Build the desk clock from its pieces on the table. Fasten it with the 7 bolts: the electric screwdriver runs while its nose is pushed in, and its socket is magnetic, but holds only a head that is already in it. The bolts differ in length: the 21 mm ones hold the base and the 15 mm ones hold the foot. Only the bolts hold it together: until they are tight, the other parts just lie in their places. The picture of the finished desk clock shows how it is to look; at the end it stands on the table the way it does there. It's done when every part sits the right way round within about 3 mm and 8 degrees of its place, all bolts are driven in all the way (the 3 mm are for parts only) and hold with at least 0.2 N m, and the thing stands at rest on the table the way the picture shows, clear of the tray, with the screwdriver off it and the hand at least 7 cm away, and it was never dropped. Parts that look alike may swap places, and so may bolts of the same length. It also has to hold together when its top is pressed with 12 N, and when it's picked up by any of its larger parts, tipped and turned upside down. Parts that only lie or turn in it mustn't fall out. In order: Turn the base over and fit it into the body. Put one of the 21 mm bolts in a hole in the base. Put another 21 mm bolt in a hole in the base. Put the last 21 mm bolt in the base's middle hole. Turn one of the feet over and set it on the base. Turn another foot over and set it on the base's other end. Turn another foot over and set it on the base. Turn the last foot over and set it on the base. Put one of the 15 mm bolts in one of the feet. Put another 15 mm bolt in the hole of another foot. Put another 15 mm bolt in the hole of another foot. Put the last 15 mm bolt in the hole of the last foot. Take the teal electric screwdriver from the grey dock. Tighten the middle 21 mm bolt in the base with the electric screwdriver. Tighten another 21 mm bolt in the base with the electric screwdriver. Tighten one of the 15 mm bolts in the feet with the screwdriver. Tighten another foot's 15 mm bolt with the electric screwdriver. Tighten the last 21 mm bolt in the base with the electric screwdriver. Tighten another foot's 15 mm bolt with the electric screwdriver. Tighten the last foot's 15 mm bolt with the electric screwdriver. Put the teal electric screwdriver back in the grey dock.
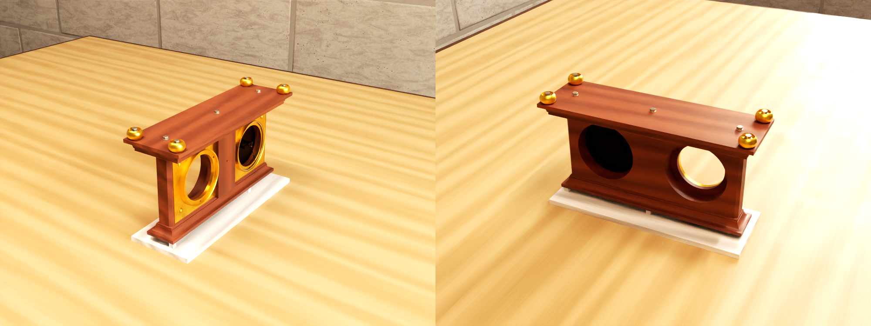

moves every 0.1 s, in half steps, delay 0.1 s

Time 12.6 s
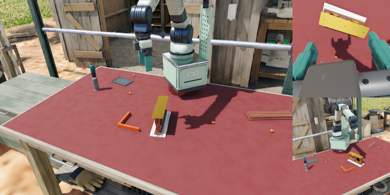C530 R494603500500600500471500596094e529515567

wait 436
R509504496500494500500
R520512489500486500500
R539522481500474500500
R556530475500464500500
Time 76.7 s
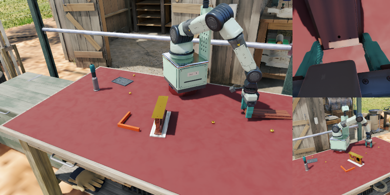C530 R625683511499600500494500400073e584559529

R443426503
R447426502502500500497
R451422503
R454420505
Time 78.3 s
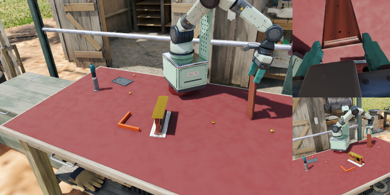C530 R630633511477597502493500400073e578535543

R520496499500528500500
R511494502500544500500
R504494501500560498500
R502498501500570498500
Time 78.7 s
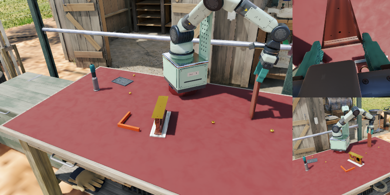C530 R633632511478597507470500405073e583538542

R504498501500574500500
R505500503500574502500
R505500503500576500500
R502498501500576498500
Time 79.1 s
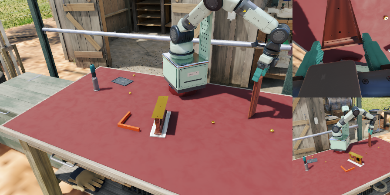C530 R634632512485597517424500435073e583538542

R502498501500574500500
R503498503500574500500
R505500503500574500500
R502500501500576500500
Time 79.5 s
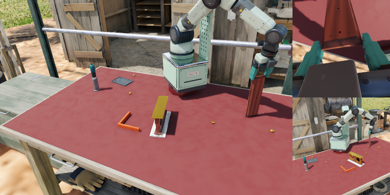C530 R635632512497597522401500485073e581536543

R505500503500574500500e478488501
R502498501500572500500e469488497
R500500502500570500500e469490497
R500502498500560500500e475490500
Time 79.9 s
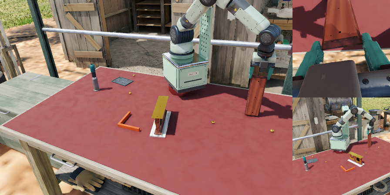C530 R636632512509597521407500538073e577533544

R491506488500542500500
R479512472500526500500
R464514453500512500500
R451518440
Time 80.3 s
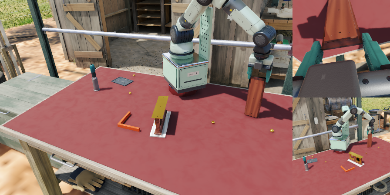C530 R633633509514597518422500562073e573532544

R445524431
R445530431501500498500
R442536429503500497500
R446540435505498497500
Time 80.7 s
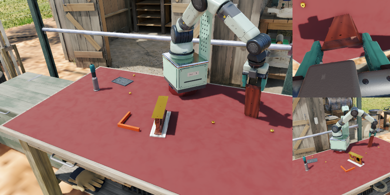C530 R621638494515597519422500563073e568537537

R448548436507498494500
R451554440508500492500
R454560443510500491500
R457564448510500489500
